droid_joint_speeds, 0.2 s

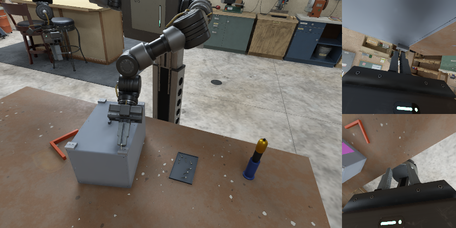R joints 109 59 -109 119 -69 7 -17, 469 -332 284, 11 21 -97, -19 -96 -23, 39. L joints 93 23 -121 84 -60 -49 4, 719 309 220, 72 38 -58, -51 85 -8, 6. Torso joints 803. Base. Camera 1058 660 678, -72 -38 -58, -50 87 5

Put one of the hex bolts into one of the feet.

[0.00, 0.00, 0.00, 0.00, 0.00, 0.00, 0.00, 0.64, -0.01, -0.02, 0.01, 0.00, -0.03, -0.01, 0.02, 1.00, 0.000, 0.000, 0.000, 0.00]
